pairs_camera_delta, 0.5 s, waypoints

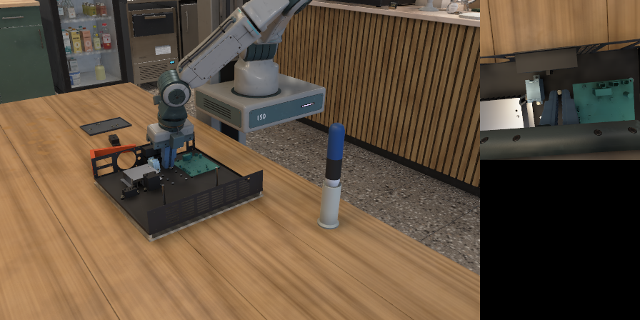R -193 6 1159, -16 78 60, 80 -25 54, 6. Base. Camera 1304, 0 -90 -43

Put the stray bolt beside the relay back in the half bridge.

position x=-11 y=-55 z=-14 rotation rx=-0.1 ry=+0.5 rz=+0.3 grip=-6 | base forward=+0 left=+0 turn_left=+0.0
